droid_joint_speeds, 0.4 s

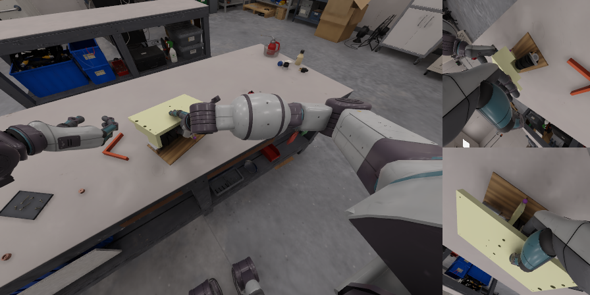R joints 85 46 -74 125 27 -64 -124, 727 -37 170, 89 45 -5, -5 -2 -100, 8, tips 23 46 152, 29 76 155, 6 72 154. L joints 63 64 -35 131 56 -48 -83, 698 211 260, 96 -2 -28, 15 87 47, 42, tips 21 -26 153, 30 -89 154, 6 -89 154. Torso joints 419. Base. Head -24 54. Camera 211 -30 601, 54 -24 -81, -41 -91 0

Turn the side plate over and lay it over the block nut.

[-0.11, 0.00, -0.05, -0.07, -0.15, 0.10, 0.03, 1.00, 0.000, 0.000, 0.000, 0.002, 0.000, -0.001, 0.000, 0.000, 0.000, 0.00, 0.00, 0.00, 0.00, 0.00, 0.00, 0.00, 0.65, 0.000, 0.000, 0.000, 0.000, 0.000, 0.000, 0.000, 0.000, 0.000, 0.000, 0.000, 0.000, 0.000, 0.00, 0.00]
